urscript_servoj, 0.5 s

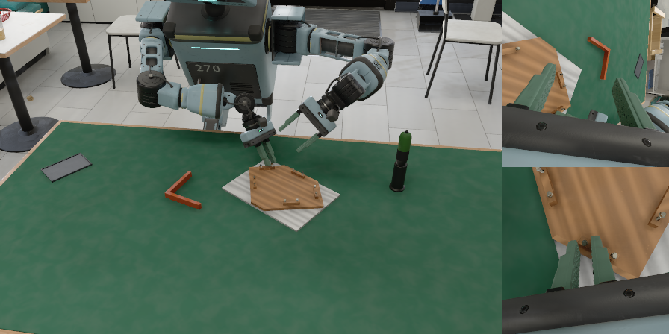R joints 109 -10 -99 88 49 -61 58, 439 232 802, 35 45 -82, 78 -62 0, 15. L joints 123 71 -90 93 -48 57 4, 574 318 984, 33 -72 -62, -26 -70 67, 69. Torso joints 358. Base. Camera 1769 449 1752, -79 -17 -59, -18 98 -4
servoj([1.8966, -0.1724, -1.7322, 1.5393, 0.8609, -1.0655, 1.0052]) # right
rq_move(220) # right
servoj([2.1548, 1.2329, -1.5690, 1.6181, -0.8446, 1.0010, 0.0699]) # left
rq_move(95) # left
set_torso([0.358])
set_base([0.000, 0.000, 0.0000])

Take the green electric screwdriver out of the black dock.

servoj([1.9700, -0.0806, -1.6899, 1.6859, 0.9289, -1.1281, 1.0157]) # right
servoj([2.2733, 1.2914, -1.5638, 1.5609, -0.9849, 1.2623, 0.1816]) # left
rq_move(90) # left
set_base([0.000, 0.000, 0.0001])
